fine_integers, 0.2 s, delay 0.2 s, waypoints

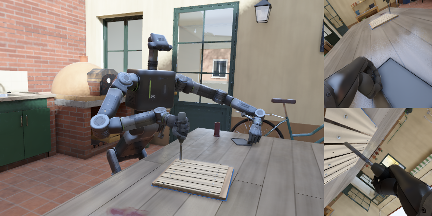R 528 -205 937, 76 -64 -10, 63 76 -14, 0, tips 36 63 102, 20 37 69, 6 35 70, -9 31 65, -21 30 62. L 444 472 760, -17 -19 -97, -56 83 -7, 0, tips 18 -39 106, 19 -52 108, 6 -44 73, -10 -41 65, -22 -39 58. Base. Camera 1284 -922 1198, -77 62 -14, 62 78 3
52847,-20542,93717,4771,16379,-6337,0,3551,6349,10246,1987,3653,6940,563,3532,6959,-885,3110,6487,-2139,2990,6236,44368,47212,75991,8447,-27946,1996,0,1786,-3932,10634,1903,-5170,10817,597,-4377,7285,-959,-4070,6498,-2157,-3924,5848,0,0,0

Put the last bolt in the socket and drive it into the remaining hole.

52850,-20510,93738,4758,16396,-6369,0,3473,6532,10131,2145,4647,5633,558,4229,5657,-1063,4323,5364,-2263,4107,4671,44359,47240,75959,8443,-27947,2016,0,1983,-5231,9835,2161,-3966,9994,603,-4387,6753,-956,-4068,6087,-2077,-3980,5410,8,-10,8
